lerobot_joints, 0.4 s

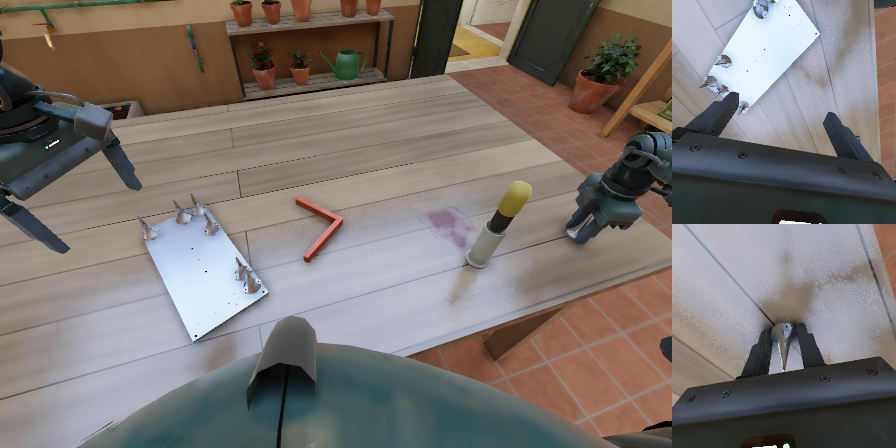R joints 57 67 -67 56 -96 77 92, 452 -590 14, 0 0 -100, -97 25 0, 32. L joints 114 60 -105 111 -77 91 -67, 419 271 230, 0 0 -100, -89 45 0, 110. Torso joints 345. Base. Camera 107 -10 511, 66 -8 -75, -13 -99 0
{"right_j1.pos": 57.0, "right_j2.pos": 66.8, "right_j3.pos": -66.7, "right_j4.pos": 56.1, "right_j5.pos": -96.3, "right_j6.pos": 76.8, "right_j7.pos": 92.0, "right_grip.pos": 29, "left_j1.pos": 113.8, "left_j2.pos": 59.8, "left_j3.pos": -104.7, "left_j4.pos": 111.0, "left_j5.pos": -77.0, "left_j6.pos": 91.2, "left_j7.pos": -67.0, "left_grip.pos": 100, "t1.pos": 345.3, "forward.pos": 0.0, "left.pos": 0.0, "turn_left.pos": 0.0}

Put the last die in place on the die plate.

{"right_j1.pos": 57.5, "right_j2.pos": 67.4, "right_j3.pos": -66.6, "right_j4.pos": 57.1, "right_j5.pos": -96.4, "right_j6.pos": 77.5, "right_j7.pos": 92.6, "right_grip.pos": 23, "left_j1.pos": 113.8, "left_j2.pos": 59.9, "left_j3.pos": -104.7, "left_j4.pos": 111.1, "left_j5.pos": -77.0, "left_j6.pos": 91.2, "left_j7.pos": -67.0, "left_grip.pos": 100, "t1.pos": 345.3, "forward.pos": 0.1, "left.pos": -0.2, "turn_left.pos": 0.0}
